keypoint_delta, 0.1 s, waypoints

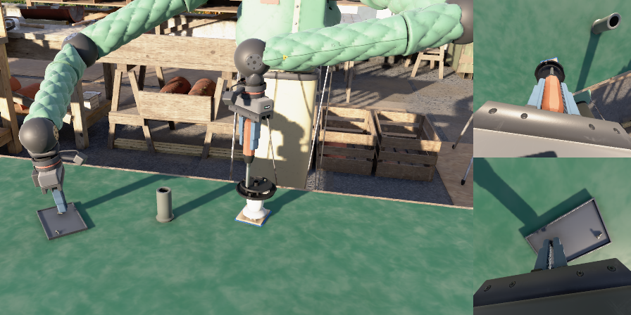R -446 641 1042, 13 99 4, 26 0 -97, 7. L 42 440 1036, -1 100 0, -64 0 77, 29. Base. Camera 668, 1 42 91, 100 -3 0

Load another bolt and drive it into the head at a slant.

R500500499499500505501500496 L495500500520500478484500522 B500499500
